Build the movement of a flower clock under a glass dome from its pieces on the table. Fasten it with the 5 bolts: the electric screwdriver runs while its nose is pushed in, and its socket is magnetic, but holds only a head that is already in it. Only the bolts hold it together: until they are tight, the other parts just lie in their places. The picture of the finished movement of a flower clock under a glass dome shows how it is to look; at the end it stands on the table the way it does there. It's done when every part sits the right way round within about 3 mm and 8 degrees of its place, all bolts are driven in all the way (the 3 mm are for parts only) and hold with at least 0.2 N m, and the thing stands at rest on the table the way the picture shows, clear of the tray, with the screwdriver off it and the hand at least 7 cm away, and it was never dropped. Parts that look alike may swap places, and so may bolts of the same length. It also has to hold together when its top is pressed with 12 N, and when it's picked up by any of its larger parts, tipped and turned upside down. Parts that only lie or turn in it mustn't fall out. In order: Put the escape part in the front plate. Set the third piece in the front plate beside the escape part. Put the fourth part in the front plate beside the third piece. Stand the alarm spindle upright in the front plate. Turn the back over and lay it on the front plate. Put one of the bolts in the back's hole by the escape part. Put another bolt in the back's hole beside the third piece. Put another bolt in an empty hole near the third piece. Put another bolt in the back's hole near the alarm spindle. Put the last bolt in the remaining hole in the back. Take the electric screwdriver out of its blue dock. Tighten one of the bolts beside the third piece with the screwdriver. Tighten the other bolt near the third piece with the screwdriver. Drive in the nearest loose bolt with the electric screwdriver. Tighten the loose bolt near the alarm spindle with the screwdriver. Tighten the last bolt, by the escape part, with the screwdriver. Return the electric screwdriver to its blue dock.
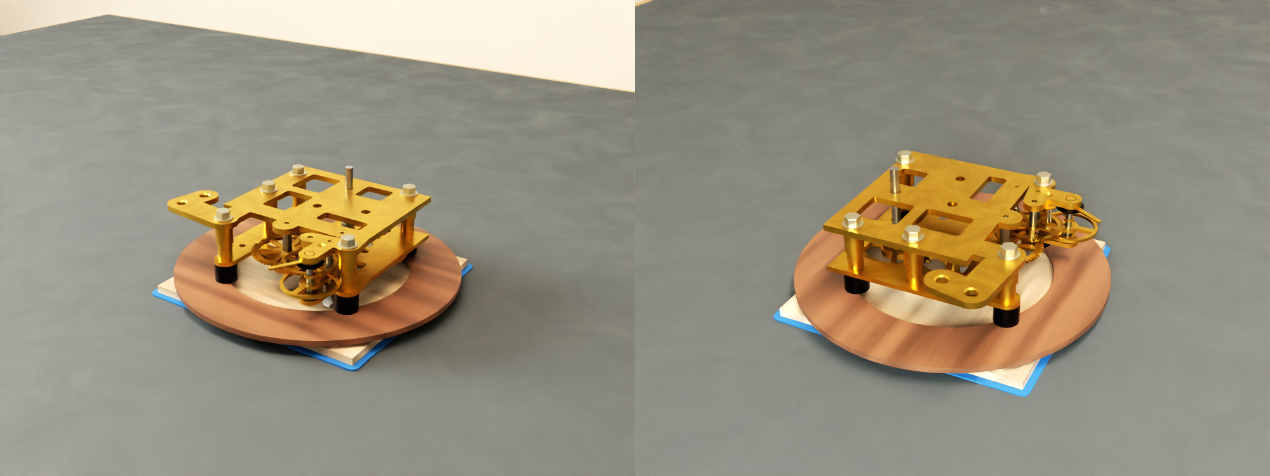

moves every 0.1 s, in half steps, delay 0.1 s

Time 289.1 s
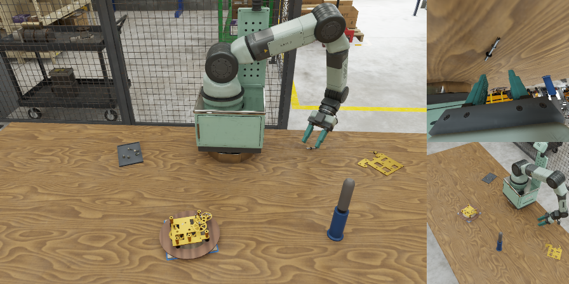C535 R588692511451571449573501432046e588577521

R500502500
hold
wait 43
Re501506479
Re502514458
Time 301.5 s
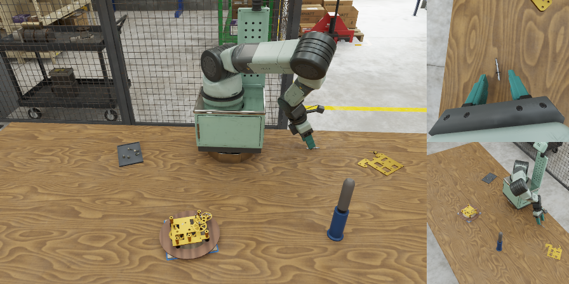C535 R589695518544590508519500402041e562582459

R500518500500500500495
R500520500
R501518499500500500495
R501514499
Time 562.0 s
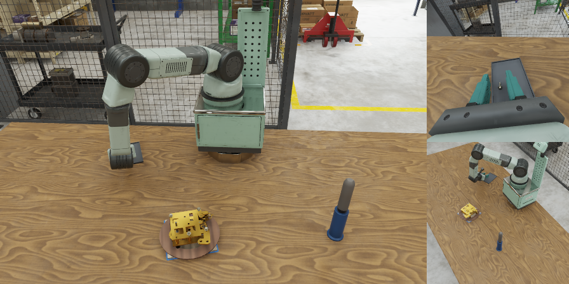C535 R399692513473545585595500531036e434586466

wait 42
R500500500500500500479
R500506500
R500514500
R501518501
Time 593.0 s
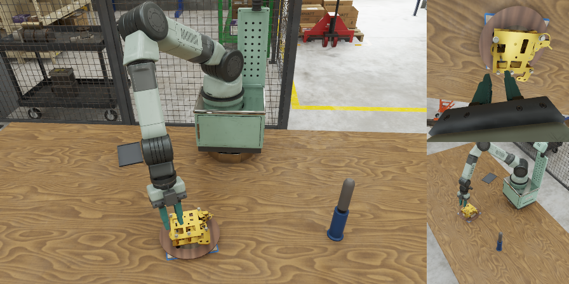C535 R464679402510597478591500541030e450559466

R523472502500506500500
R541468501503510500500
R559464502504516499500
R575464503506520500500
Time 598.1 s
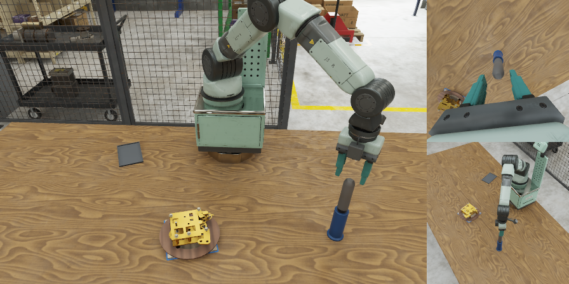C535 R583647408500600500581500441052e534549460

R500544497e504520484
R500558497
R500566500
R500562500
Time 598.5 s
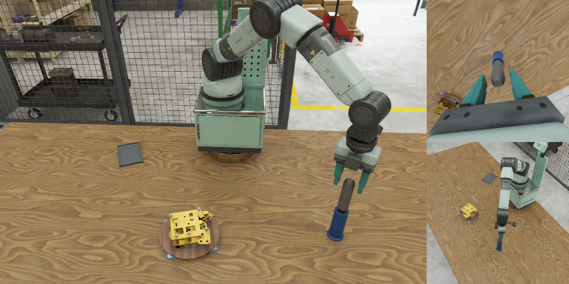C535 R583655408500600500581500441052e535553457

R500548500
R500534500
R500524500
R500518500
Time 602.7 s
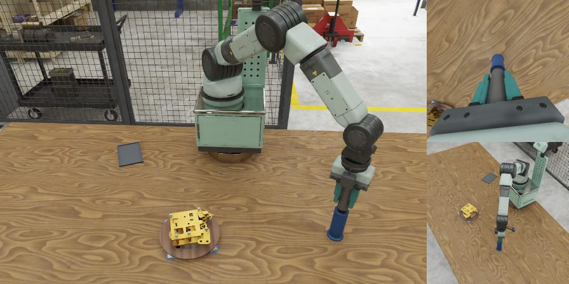C535 R583668408500600500581500441030e538559454

R500466500
R500450500
R500436500
R500424500e482464519
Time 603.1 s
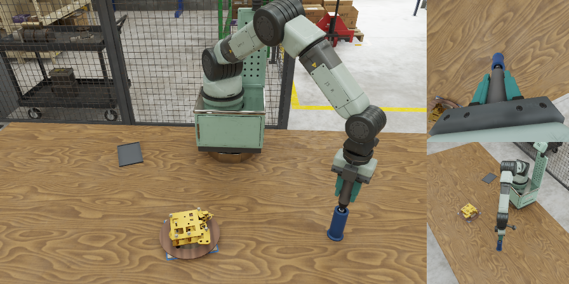C535 R583659408500600500581500442030e536554457

R500412500
R500402500
R476414499
R443438498
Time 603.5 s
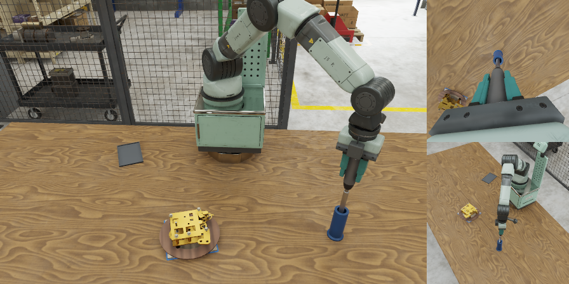C535 R582641408500600500581500442030e531546462

R415468496
R399488495
R394500495
R394502495e441478509
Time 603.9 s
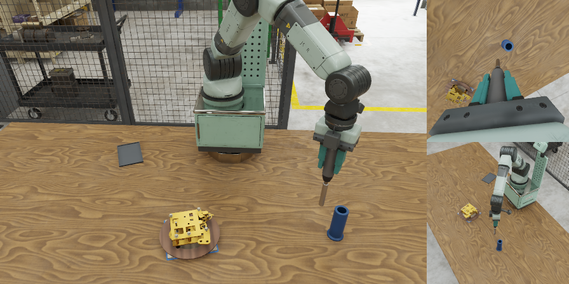C535 R564637407500600500581500442030e523540465

R397502497
R394502497
R394502497
R394502497
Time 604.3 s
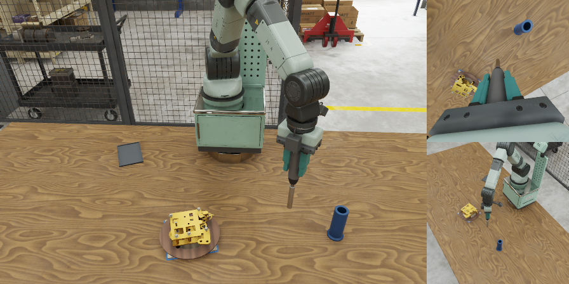C535 R542638407500600500581500442030e511535467

R395502496
R394504495
R394504495
R392504496
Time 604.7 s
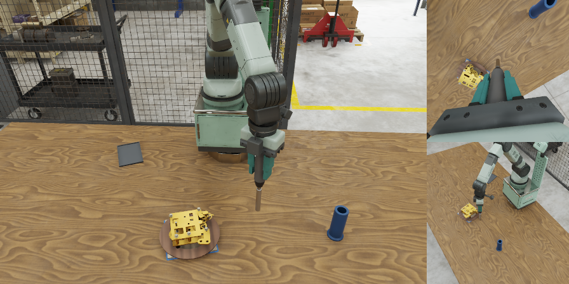C535 R517639406500600500581500442030e499533470

R392502496
R394504495e449502504
R402508494
R412516496
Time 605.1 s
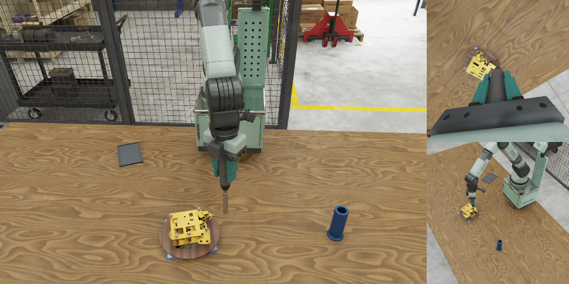C535 R496640405500600500581500442030e489534471

R436530497
R463542501
R484542502
R496532499
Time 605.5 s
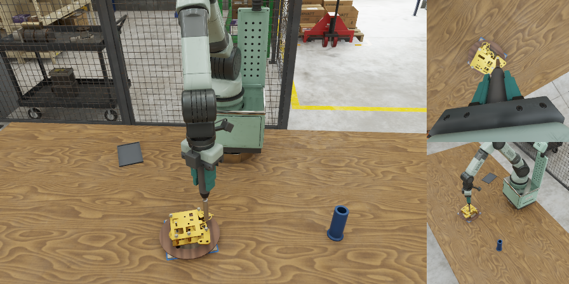C535 R486648404500600500581500441030e484537467

R501524499
R501516499
R500510500
R500506500
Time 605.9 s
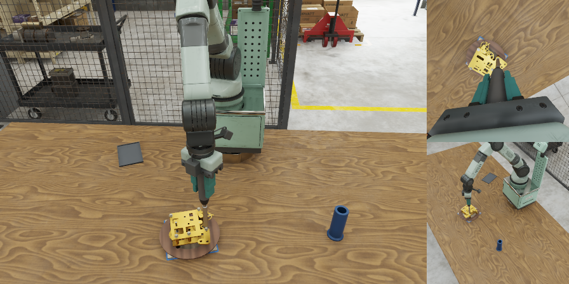C535 R486652404500600500581500442030e484539465

hold
R501500501
hold
R500498500
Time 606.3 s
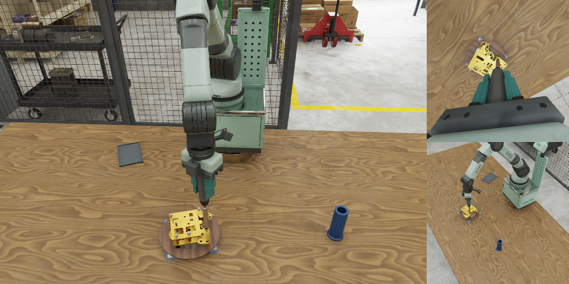C535 R486652404500600500581500442030e484539465

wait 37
R500502500
R500506500
R500508500
R500508500
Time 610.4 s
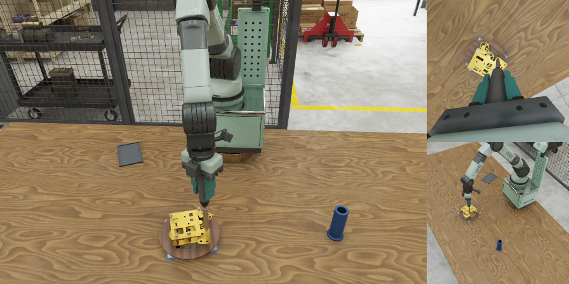C535 R486654404500600500581500441030e484540464

R500506500
R500506500
R500508500
R500506500
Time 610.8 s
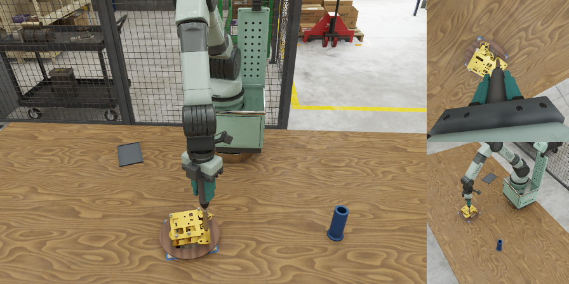C535 R486655404500600500581500441030e484540463

R500504500
R500508500
R500510500
hold
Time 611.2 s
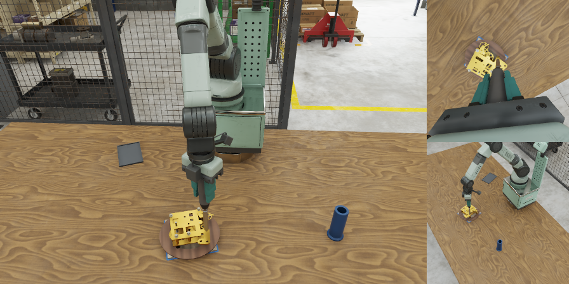C535 R486656404500600500581500441030e484541463

R500508500
R500508500
R500510500
R500510500499500501500
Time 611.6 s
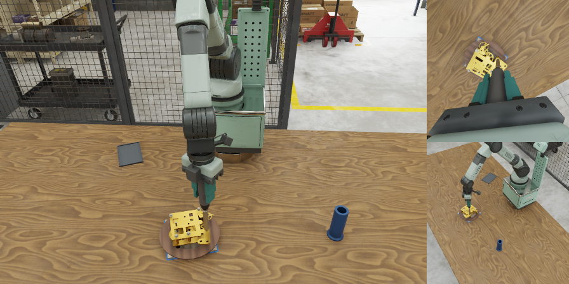C535 R486656404500600501581500441030e484541463

hold
hold
hold
R500510500
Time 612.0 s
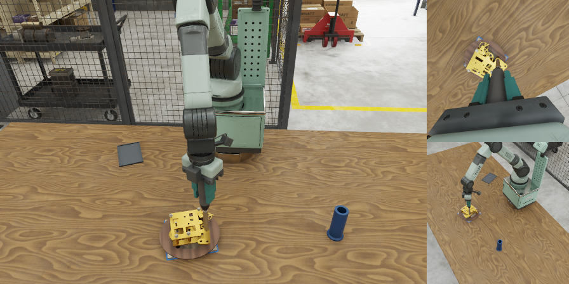C535 R486656404500600501581500442030e484541463

hold
hold
R499510501
hold
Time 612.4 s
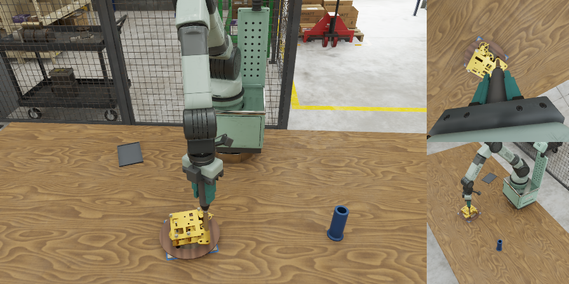C535 R486657404500600500581500442030e484541463

R500510500
R500510500
hold
hold
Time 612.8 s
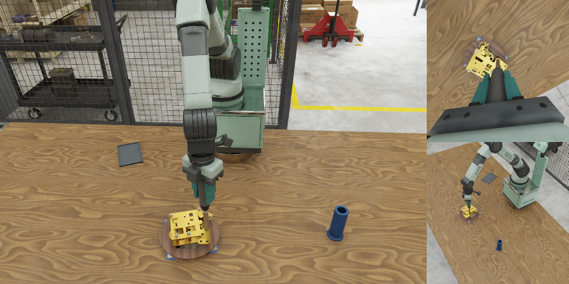C535 R486657404500600500581500442030e484541462

R500510500
hold
hold
R499510501
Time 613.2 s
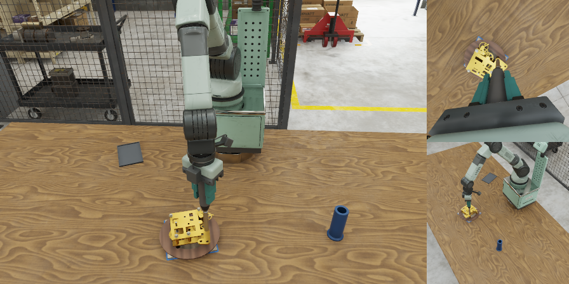C535 R486657404500600501581500442030e484541462

hold
R500510500
R500510500
hold
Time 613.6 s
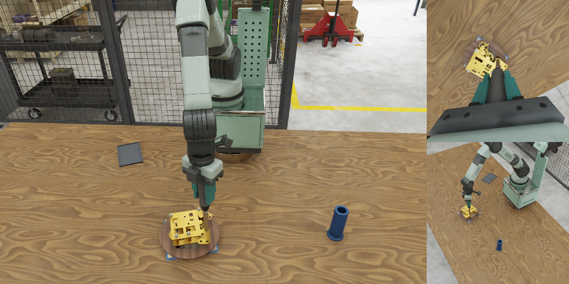C535 R486657404500600501581500442030e484541462

hold
R500510500
hold
R500510500
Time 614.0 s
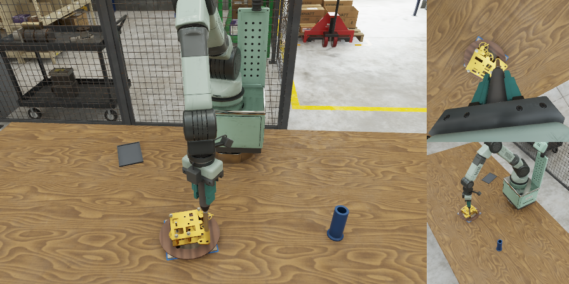C535 R486657404500600501581500442030e484541462

hold
R499510501
hold
R500510500
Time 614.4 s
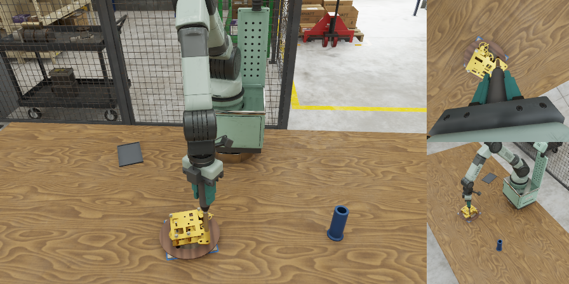C535 R486658404500600500581500442030e484542462

R500510500
hold
hold
hold
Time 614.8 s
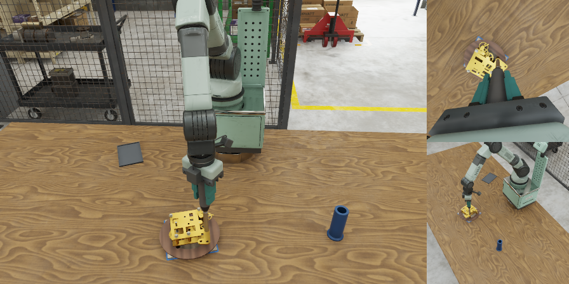C535 R486658404500600500581500442030e484542462

hold
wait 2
Re572498486
hold
hold
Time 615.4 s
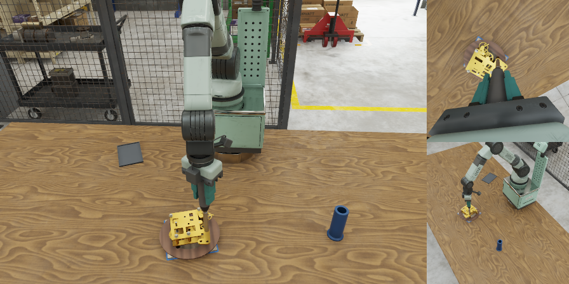C535 R486658404500600500581500442030e493541461

hold
R500506500
R500498500
R500482500
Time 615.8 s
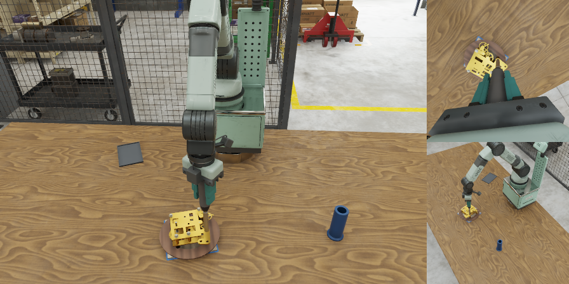C535 R487657404500600500581500442030e493540461

R497468500
R483458495
R464458488
R452474487
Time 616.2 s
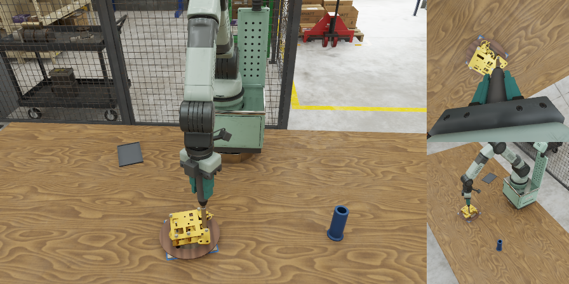C535 R483650403500600500581500442030e492538464

R450492488
R457504489
R472510492
R486510495
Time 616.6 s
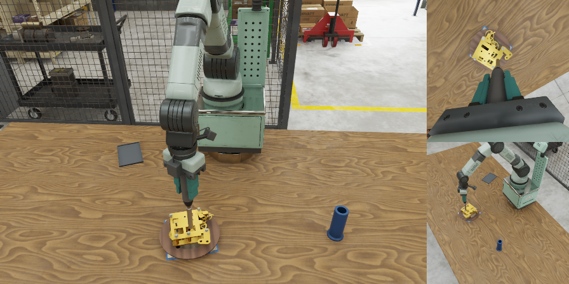C535 R475650401500600500581500441030e488539463

R496512499
R500510500
R500506500
R500502500
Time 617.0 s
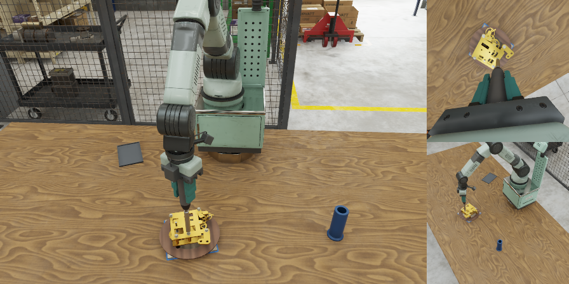C535 R474652401500600500581500441030e487541462

hold
hold
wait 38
R500504500
R500508500501500499500
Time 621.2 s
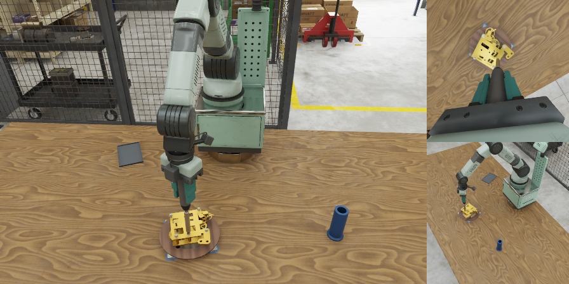C535 R474653401500600500581500441030e487541462

R500508500
R500506500
R500506500
R499506501
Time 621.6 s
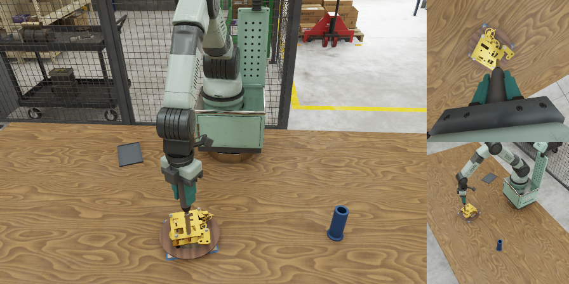C535 R474654401500600501581500441030e487542461

R499510501
hold
R500508500
R500510500
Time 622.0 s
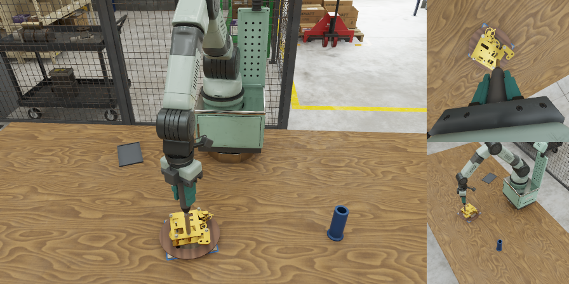C535 R474655401500600501581500441030e487542461

hold
R501510501
R501510501
hold
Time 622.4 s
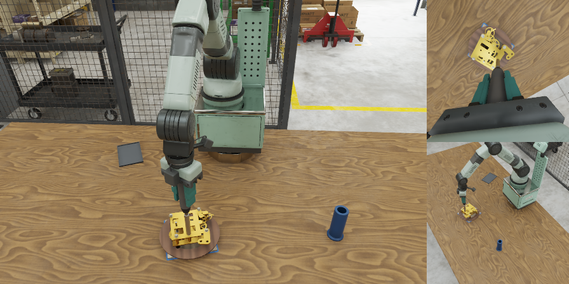C535 R474656401500600500581500441030e487543460

R499508501
R499510501
hold
R501510501
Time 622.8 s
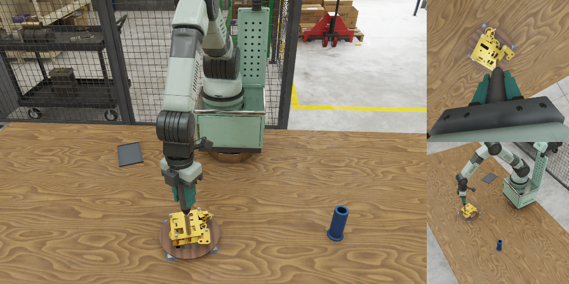C535 R474656401501600501581500442030e486543460

R501510501
hold
R499510501
hold
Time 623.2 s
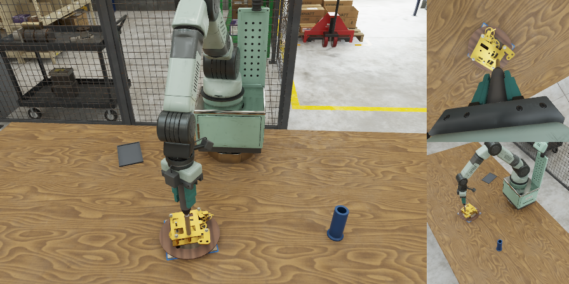C535 R474656401500600501581500442030e487543460

R500510500
R501510501
hold
R500512503
